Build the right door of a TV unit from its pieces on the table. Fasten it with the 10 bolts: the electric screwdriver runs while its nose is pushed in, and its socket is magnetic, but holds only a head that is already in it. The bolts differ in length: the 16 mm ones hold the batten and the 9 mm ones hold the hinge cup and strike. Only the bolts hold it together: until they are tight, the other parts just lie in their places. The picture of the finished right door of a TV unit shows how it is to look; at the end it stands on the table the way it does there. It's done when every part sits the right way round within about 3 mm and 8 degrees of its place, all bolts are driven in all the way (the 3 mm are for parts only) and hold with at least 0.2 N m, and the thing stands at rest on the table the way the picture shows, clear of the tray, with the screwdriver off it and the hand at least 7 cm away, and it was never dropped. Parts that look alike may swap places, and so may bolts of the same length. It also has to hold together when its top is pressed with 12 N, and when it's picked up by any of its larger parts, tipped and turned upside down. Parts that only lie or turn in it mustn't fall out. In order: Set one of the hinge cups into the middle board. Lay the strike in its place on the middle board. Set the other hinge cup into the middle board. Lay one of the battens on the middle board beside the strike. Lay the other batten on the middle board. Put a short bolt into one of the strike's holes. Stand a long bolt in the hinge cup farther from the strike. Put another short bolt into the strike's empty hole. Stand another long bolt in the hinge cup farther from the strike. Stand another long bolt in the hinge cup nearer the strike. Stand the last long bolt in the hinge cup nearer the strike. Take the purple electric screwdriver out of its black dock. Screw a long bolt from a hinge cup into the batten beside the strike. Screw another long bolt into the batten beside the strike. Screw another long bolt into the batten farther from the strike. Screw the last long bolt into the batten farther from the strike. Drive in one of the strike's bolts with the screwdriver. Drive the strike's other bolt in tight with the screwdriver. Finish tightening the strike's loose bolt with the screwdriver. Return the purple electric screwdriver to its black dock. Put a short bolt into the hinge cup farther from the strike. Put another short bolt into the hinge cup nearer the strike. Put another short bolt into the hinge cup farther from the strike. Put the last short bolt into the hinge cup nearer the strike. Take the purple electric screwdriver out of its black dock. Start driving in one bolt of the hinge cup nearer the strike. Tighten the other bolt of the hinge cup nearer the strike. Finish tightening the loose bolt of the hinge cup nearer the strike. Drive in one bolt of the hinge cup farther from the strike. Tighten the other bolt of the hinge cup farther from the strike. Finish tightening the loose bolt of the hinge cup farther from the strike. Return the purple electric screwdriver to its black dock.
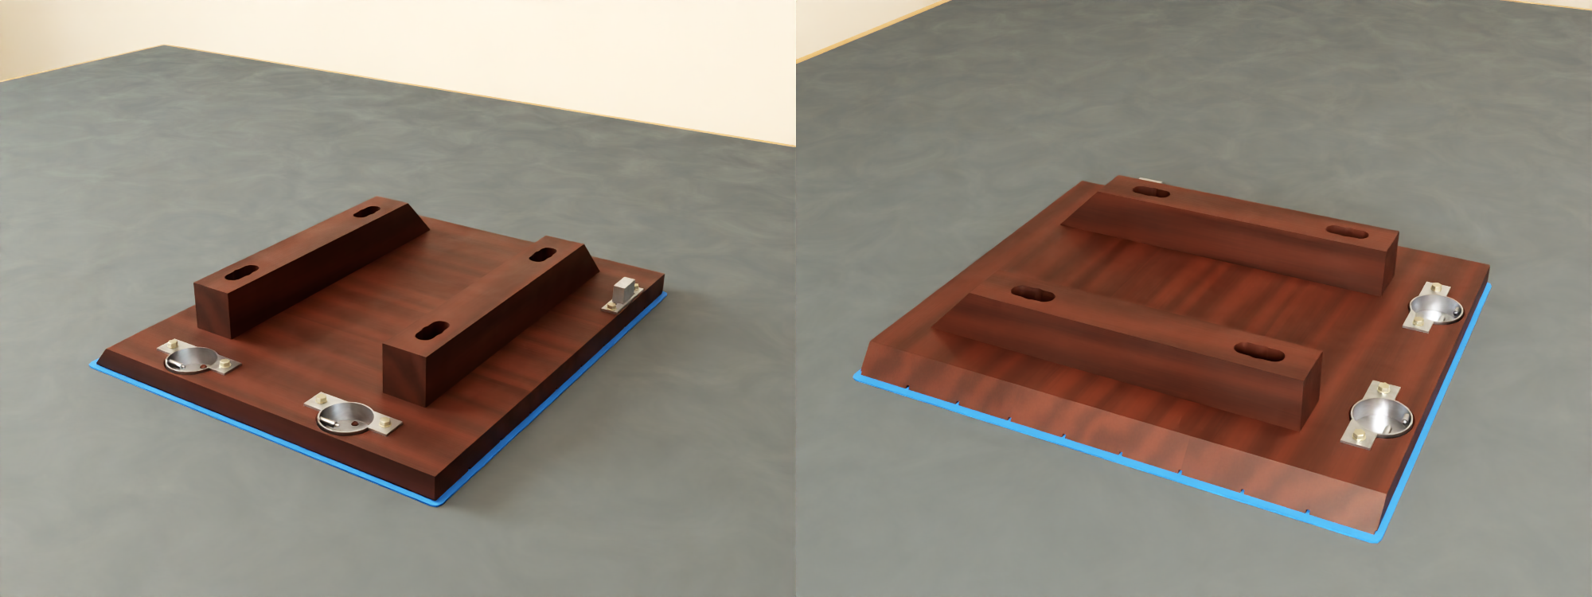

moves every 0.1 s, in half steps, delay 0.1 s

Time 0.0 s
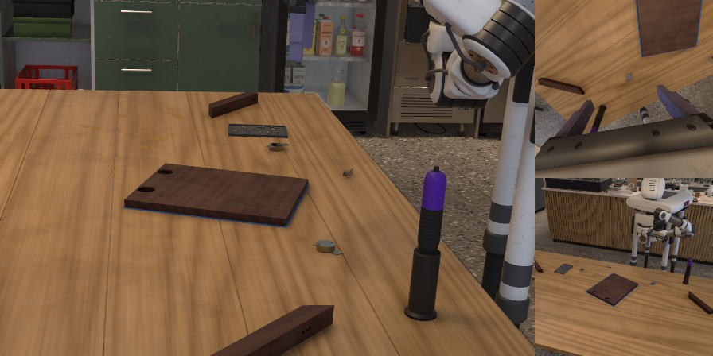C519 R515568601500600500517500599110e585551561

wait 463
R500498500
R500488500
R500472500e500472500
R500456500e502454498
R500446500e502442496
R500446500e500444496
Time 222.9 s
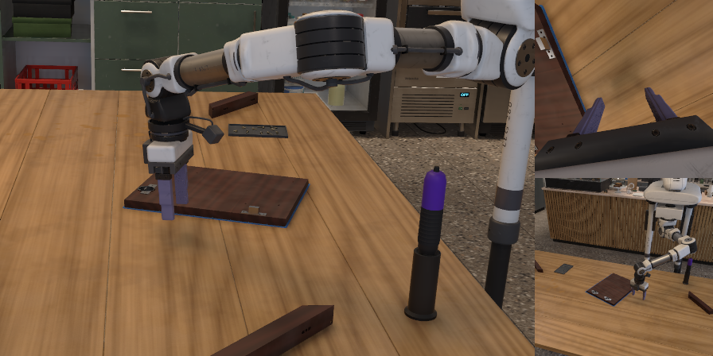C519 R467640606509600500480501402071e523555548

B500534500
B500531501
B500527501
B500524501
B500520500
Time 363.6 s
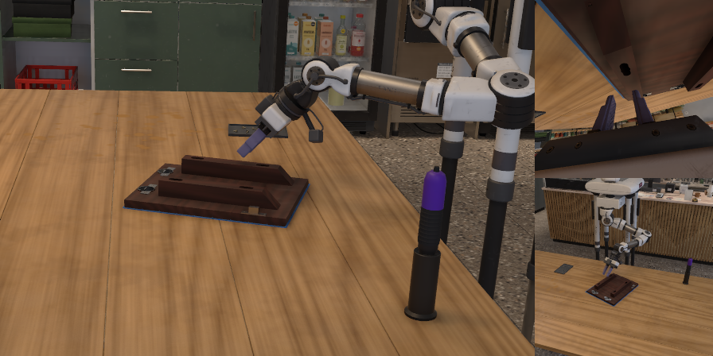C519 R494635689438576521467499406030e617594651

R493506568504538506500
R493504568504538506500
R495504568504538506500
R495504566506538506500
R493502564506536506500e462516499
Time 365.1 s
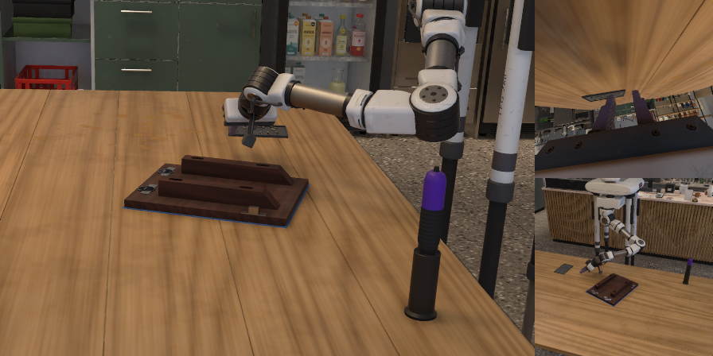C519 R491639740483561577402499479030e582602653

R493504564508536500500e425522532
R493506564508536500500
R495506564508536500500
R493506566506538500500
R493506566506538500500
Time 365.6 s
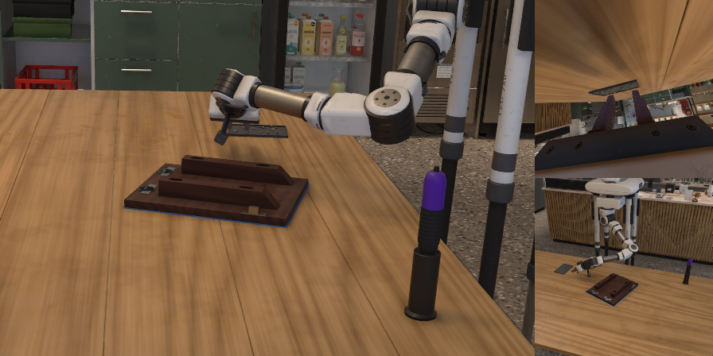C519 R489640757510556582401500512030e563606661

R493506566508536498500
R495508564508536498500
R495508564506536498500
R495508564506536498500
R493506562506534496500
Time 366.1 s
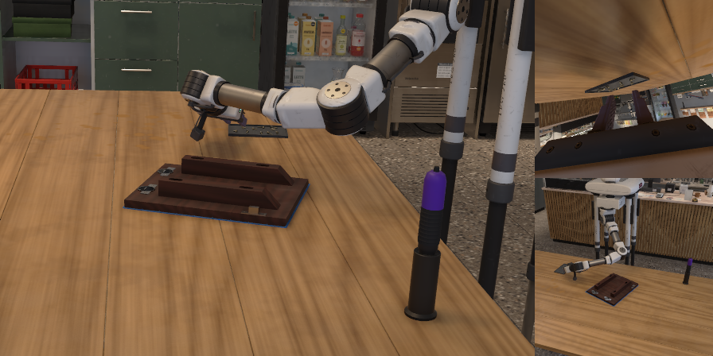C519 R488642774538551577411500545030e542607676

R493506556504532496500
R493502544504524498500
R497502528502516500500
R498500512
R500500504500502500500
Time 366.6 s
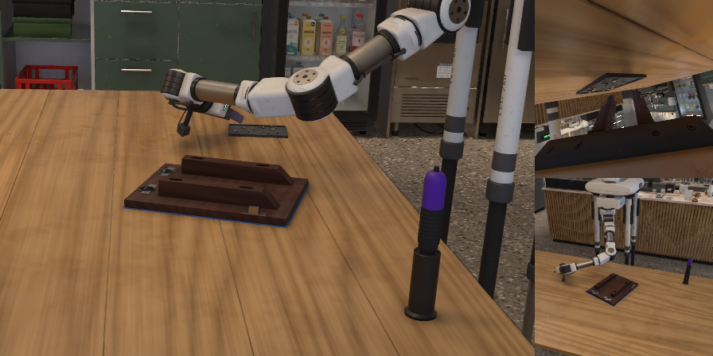C519 R486643785556547568423500564030e527605692

hold
R500500500
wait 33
R502502504500500500490
R508508510500496500500
R514516518500494500483
R517524524500494500500
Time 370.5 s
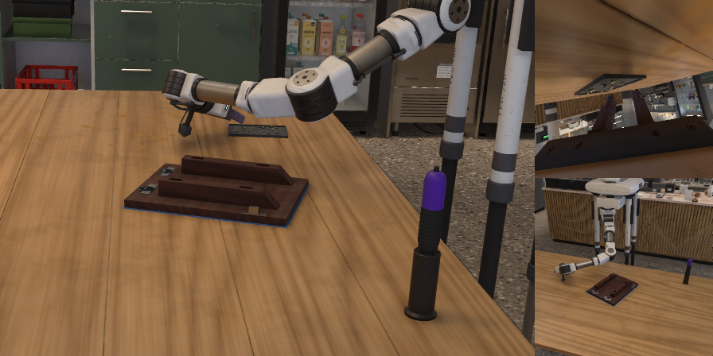C519 R487644787555547569422500562030e527605693

R517524526500494500500
R514520520
R512512514
R508508510
R506506508
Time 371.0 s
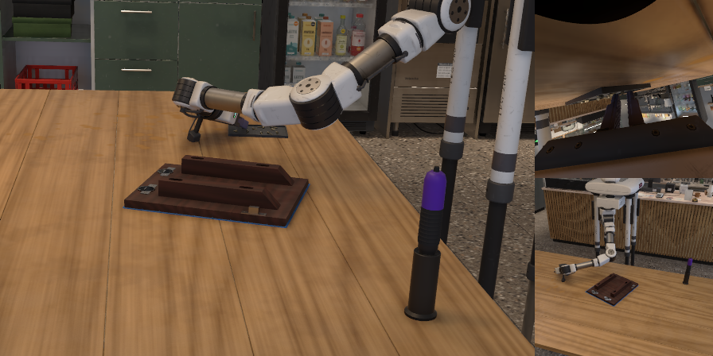C519 R491649792553547571420500560013e529609693

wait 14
R500500500500500500487
hold
hold
hold
hold
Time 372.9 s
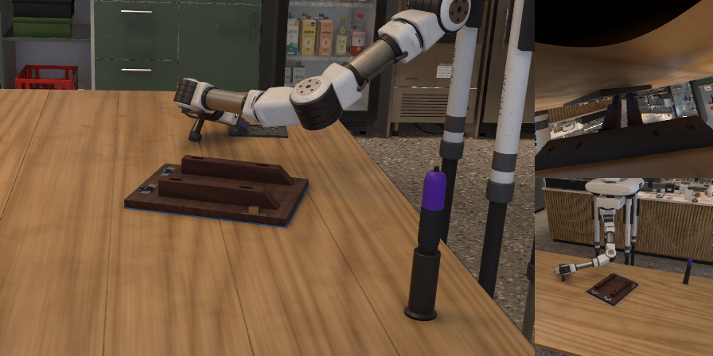C519 R492649792553547571420500560006e529609694

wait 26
R500496500
R500482498
R500462498
R500438498
R502432484498502502500
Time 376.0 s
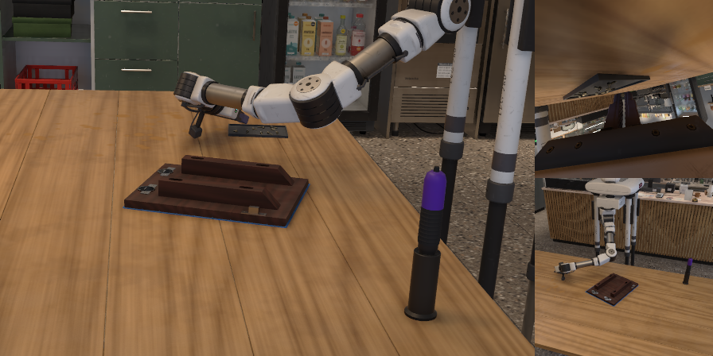C519 R492644792553547571420500560006e529608692

R507446450490506506500
R508468420486508512500
R510484402482510514500
R510492398482512514500
R510496398480512514500
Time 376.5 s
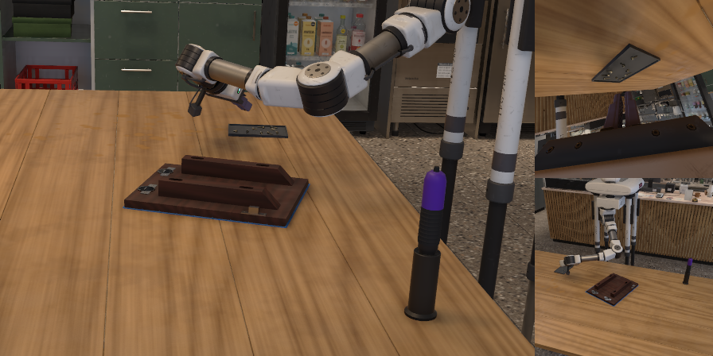C519 R493634775551559562423499564006e531599681

R512496398480512514500
R510496398482512516500
R508498400482512516500
R508498400482512516500
R510498400482510516500
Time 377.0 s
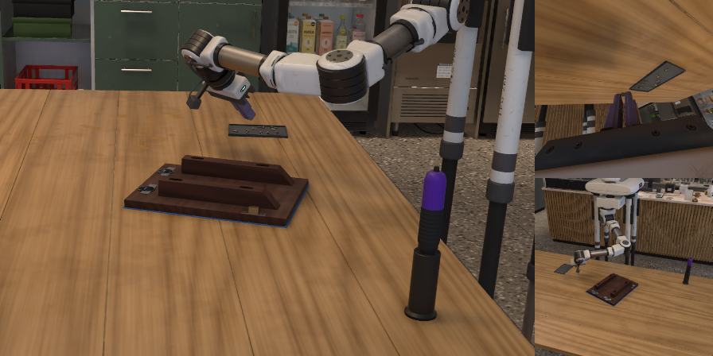C519 R496633748547575546430499572006e539590668

R506500398482510518500
R506502398484512518500
R508502396484512518500
R512502396484510518500
R514502400484510518500
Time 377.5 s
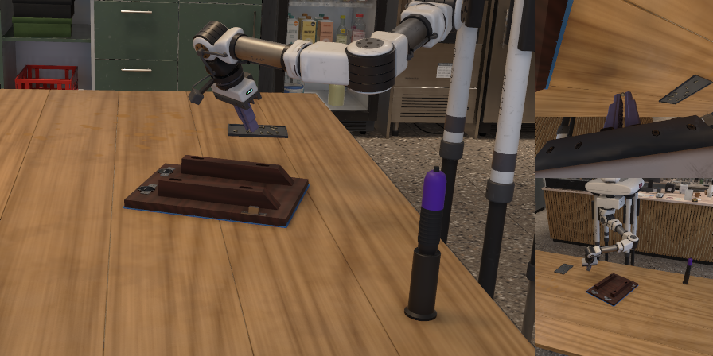C519 R498633722537588531438499578006e551582657

R514502402484510518500
R512502402484510518500
R510502402486512518500
R506498402486512518500
R506496400486510520500
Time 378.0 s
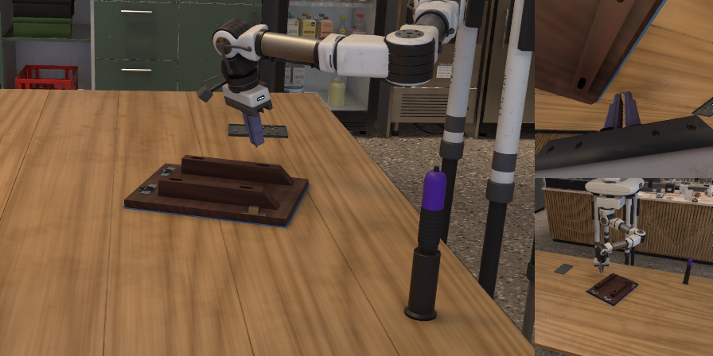C519 R501634696523596516446499584006e567575648

R508498398486510520500
R508502396486510520500
R506504398488510522500
R506502398488510522500
R508502396488510522500
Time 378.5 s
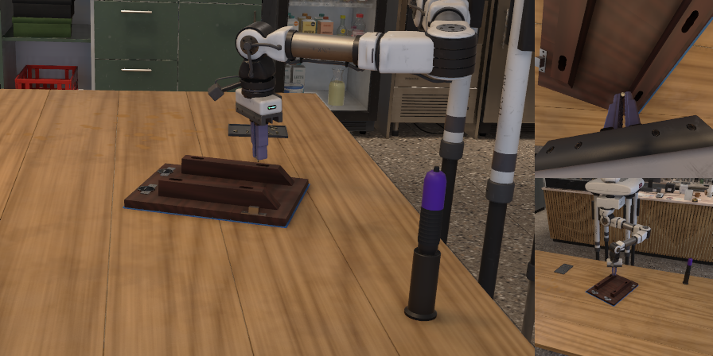C519 R502633669505600504454499589006e584571644

R508500394488510522500
R510502396488510522500
R510504398488510522500e560514505
R510508400490510522500
R508516408492510520500
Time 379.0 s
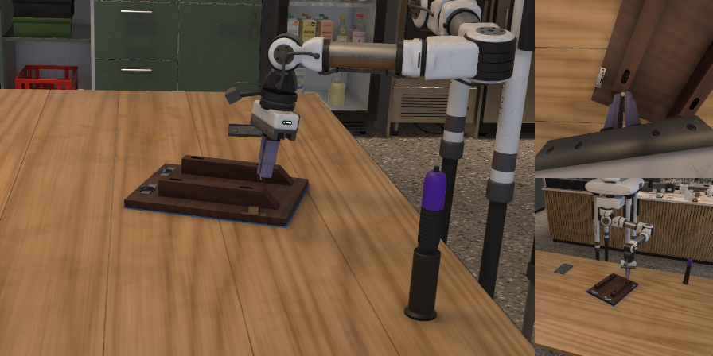C519 R504634642485599495463499593006e602572643

R509534432494508514500
R507546460496504508500
R506542484
R502530496
hold
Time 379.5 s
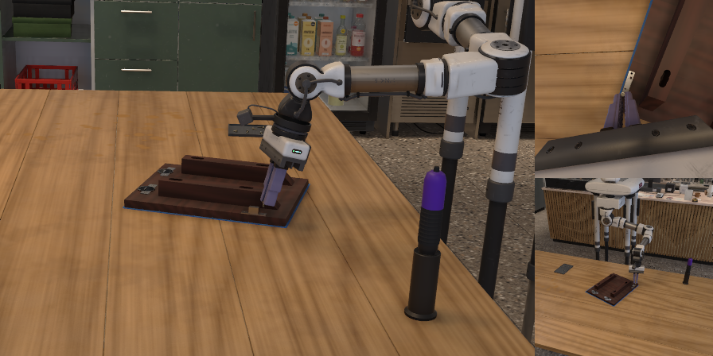C519 R505643629476597493467499594006e609578645

R500504500
hold
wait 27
R500502500498500500500
R500504502
hold
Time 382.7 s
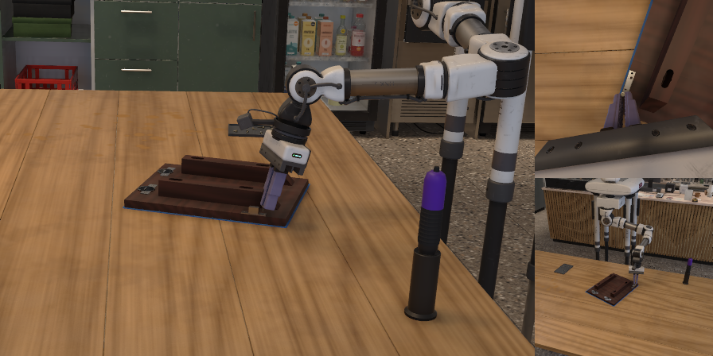C519 R506644629476597492467500594006e609579645

R502504502
R502504502
R500504502
R500504502
hold
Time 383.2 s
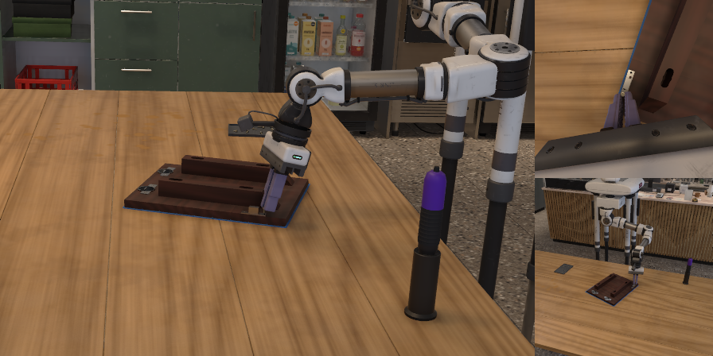C519 R506645630476597492467500594006e609579645

R502502500
hold
R500502500
hold
R498502500
R498502500
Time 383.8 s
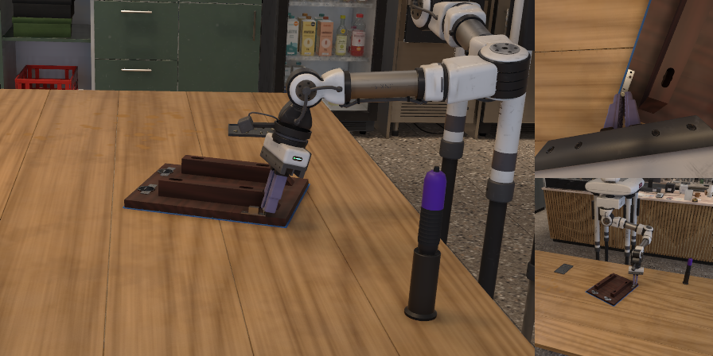C519 R506646630476597492467500594006e609579645

R498504500
hold
R500504500
R502504500
hold
R502506500
R502506500500500498500
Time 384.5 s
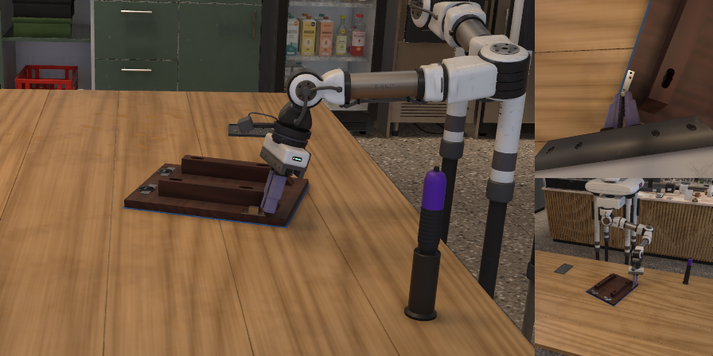C519 R506646630476597492467500594006e609579646

hold
R500506500
R500508500
hold
R500500500500500500500
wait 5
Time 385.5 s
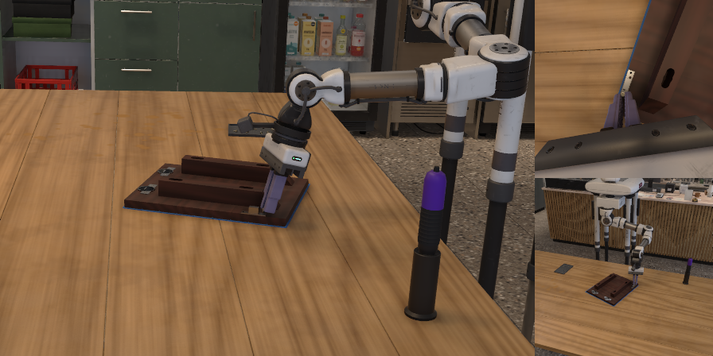C519 R506646630476597491467500594006e609579645

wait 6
R502498500
hold
hold
R500502500
R500502502
R500502502
R498502502
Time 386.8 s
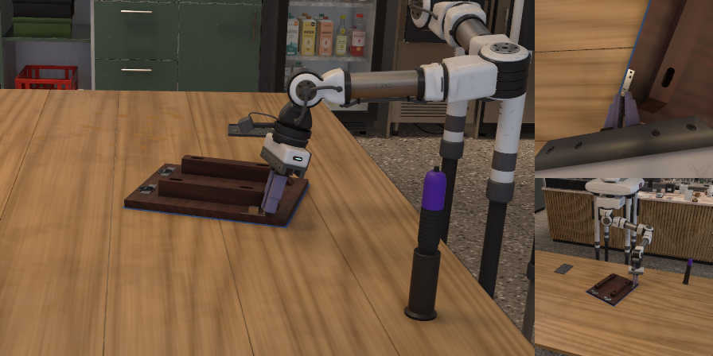C519 R506646630476597491467500594006e610579645

R498502498
hold
R500504498
R502504498
hold
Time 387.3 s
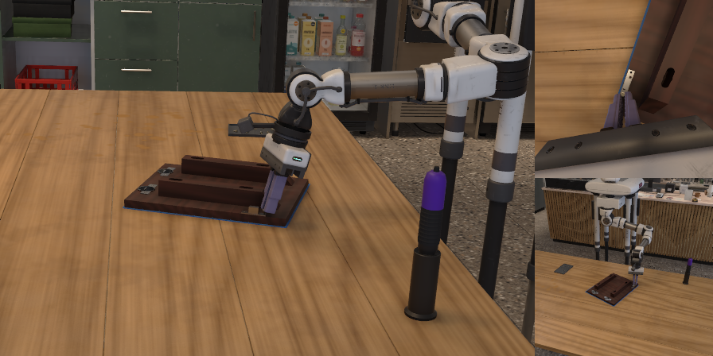C519 R506646630476597491467500594006e609579645

R500502500
hold
R498502500
hold
R498502500
R498502498
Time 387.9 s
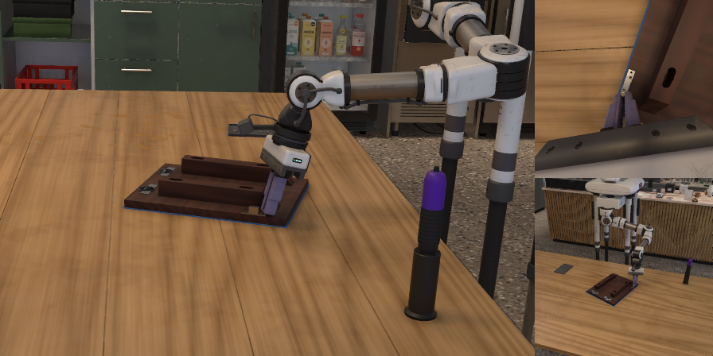C519 R506647630476597491467500594006e609579645

R498504498
hold
hold
R498504500
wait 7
R498504500500500500514
R498504500500500500512
hold
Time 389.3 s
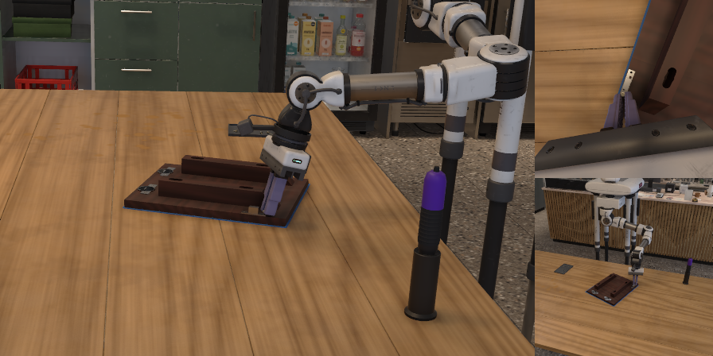C519 R506647630476597491467500594006e609579645

hold
hold
hold
hold
hold
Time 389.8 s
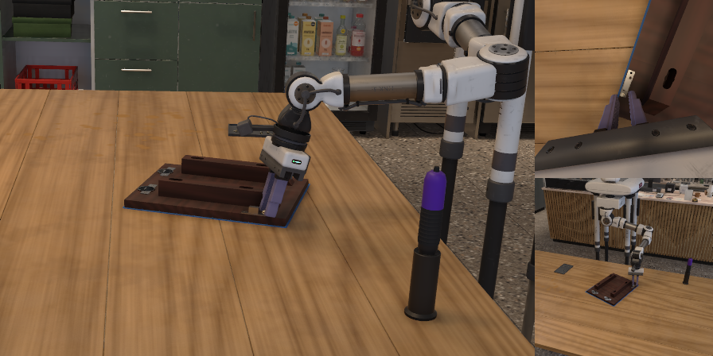C519 R506647630476597491467500594018e609580645

hold
hold
hold
hold
hold
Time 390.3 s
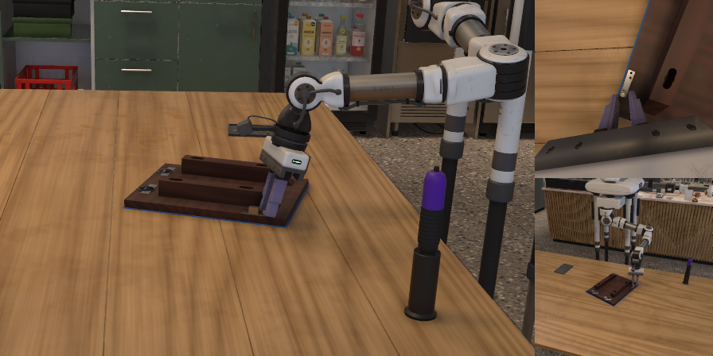C519 R506647630476597491467500594018e609580645

hold
hold
hold
hold
hold
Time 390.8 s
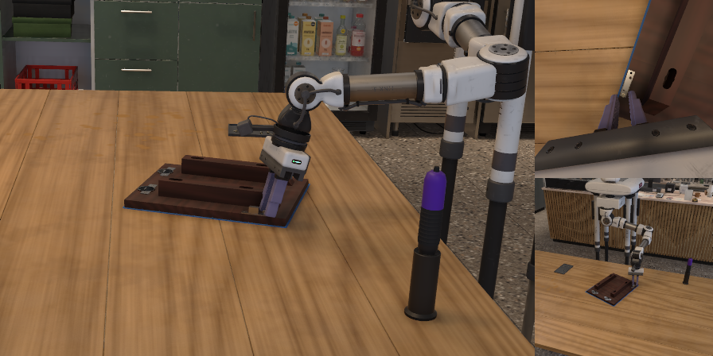C519 R506647630476597491467500594018e609580645

hold
hold
hold
hold
hold
hold
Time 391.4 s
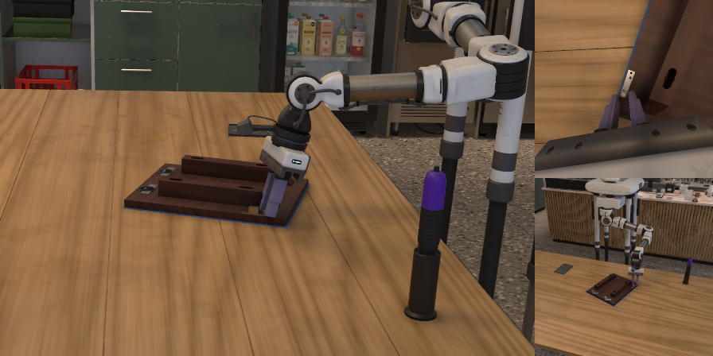C519 R506647630476597491467500594018e609580645

hold
hold
hold
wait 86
R500494500
R502480500
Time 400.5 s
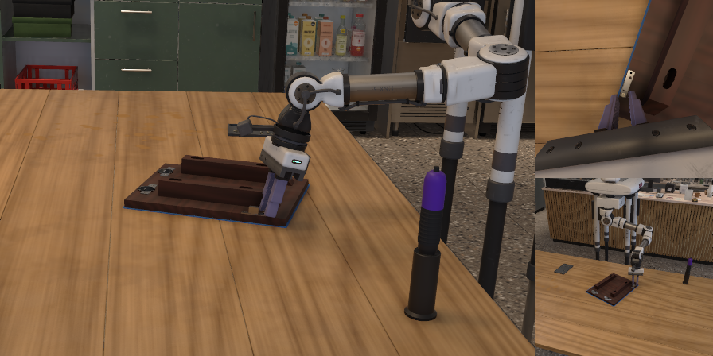C519 R506647630476597491467500594018e609580646

R504458502500498498500
R504436508
R503436532504492492512
R505458568508482484500e476472493
R504480598510474478500
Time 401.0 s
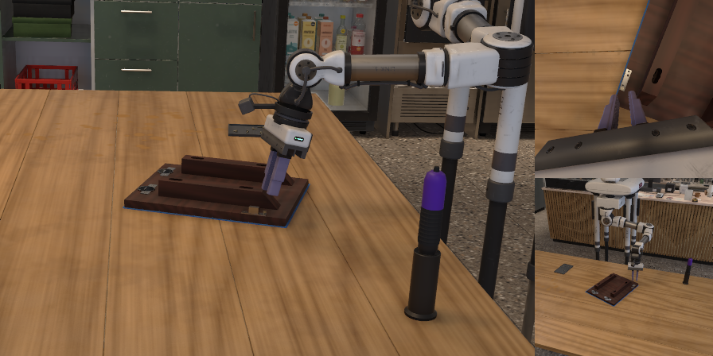C519 R507636632479597492464500593018e609573644

R504494606512472478500
R504498604514472478500
R506498602516472478500
R506498600518472478500e448510499
R502500600518472480500
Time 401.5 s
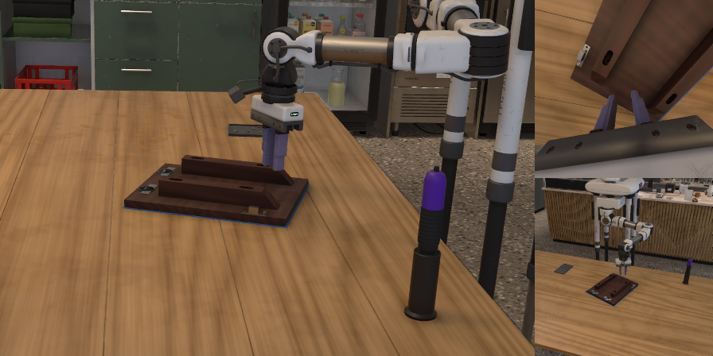C519 R508633658500600499443500582030e597569643

R502502602518474480500
R502504606520474482500
R504506608522472482500
R504504608522472484500e464536511
R506500606522472484500
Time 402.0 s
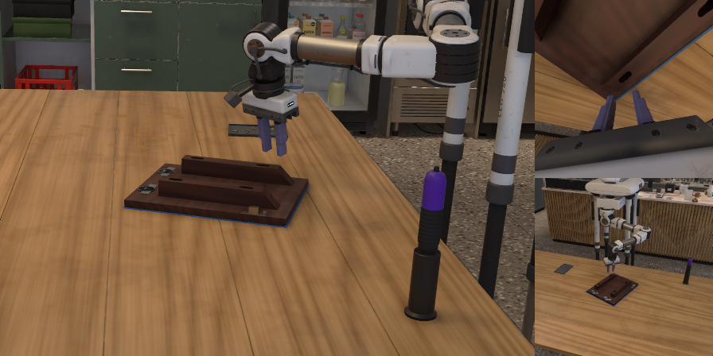C519 R509634686515597518424500565030e585574644

R508500604522472486500
R506500602524472487500
R504500602524472487500
R504498602524474489500
R504498604526474491500
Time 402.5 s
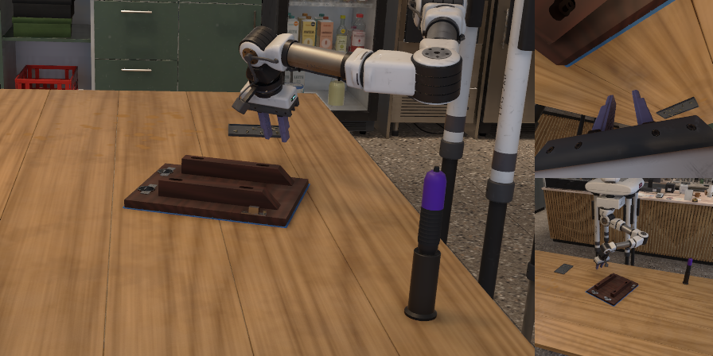C519 R511634713520589541410500544030e579584647

R506498604526472491500
R508498602526472491500e506558520
R506498602526472493500
R502500604526472497500
R502500602526472497500
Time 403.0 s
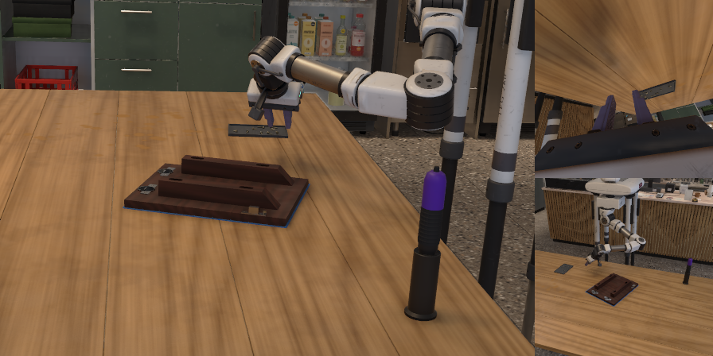C519 R513633740514576563402500521030e579597652

R504500600528472499500
R504500596526472499500e525566535
R504504594524474501500
R504516584522478502500
R501532568518482502500
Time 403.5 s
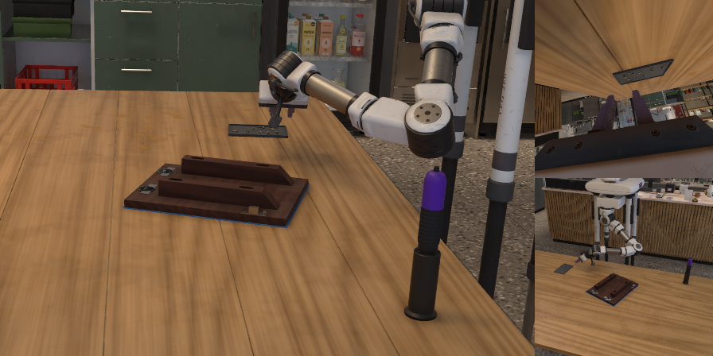C519 R514634766497559581400500497030e583613660

R499538544512488502500
R498536522
R498526506
hold
R500504498
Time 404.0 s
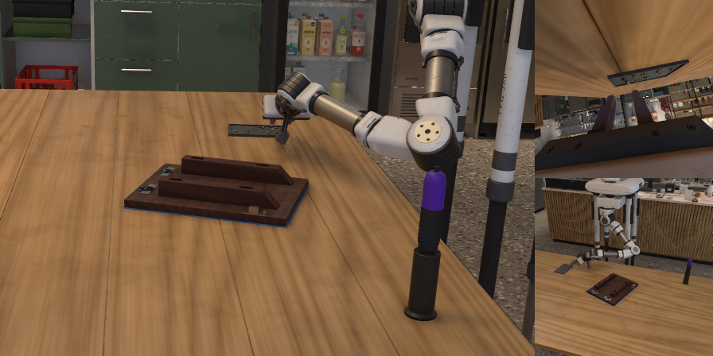C519 R514641777489551585401500488030e586620665

hold
R500500498500498500500
hold
hold
hold
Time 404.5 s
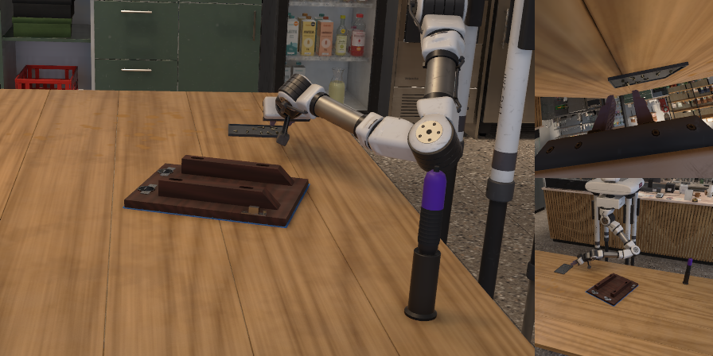C519 R514642776489551585401500487030e587620665

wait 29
R500504504500502500490
R500512514e494512510
R498520522500502500482
R495524528500502500500
R495524526
R496522522
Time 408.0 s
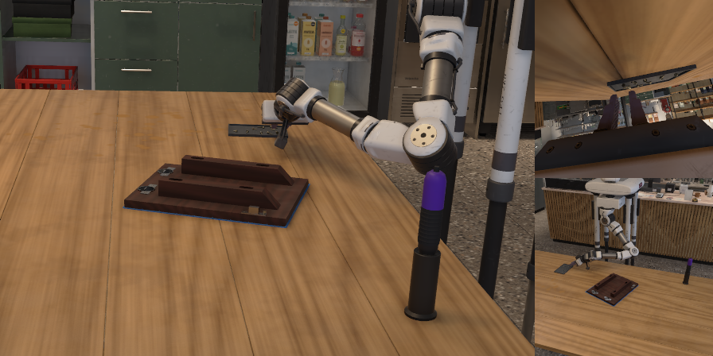C519 R514645780490551585401500488012e584623668

R496516514
R496510510
R498508506
hold
hold
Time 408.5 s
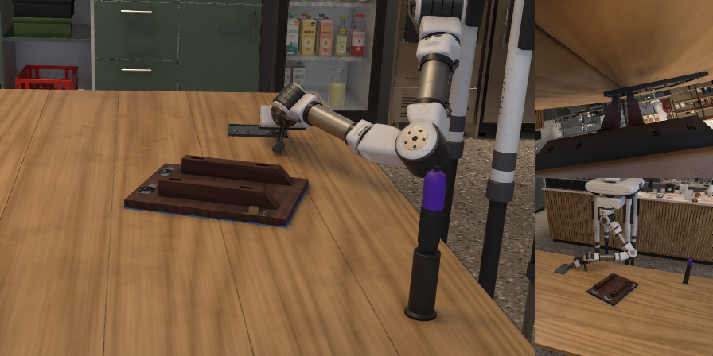C519 R513649784490551585401500489012e582625670

hold
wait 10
R498502502500502500488
hold
R500502500
hold
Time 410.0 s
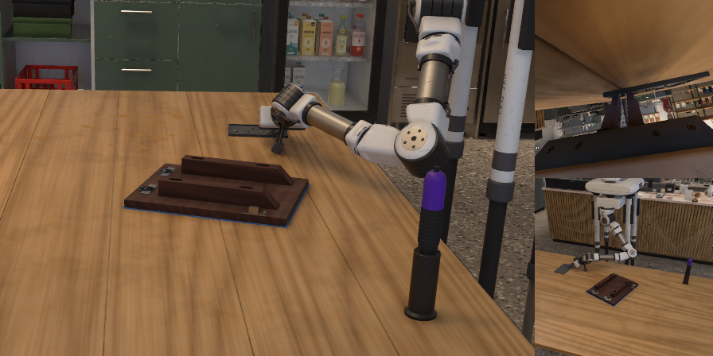C519 R513649784491551586401500489012e582625670

hold
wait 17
R498498500
R498486500
R494472494496500500500e492496496
R483468472488502500500
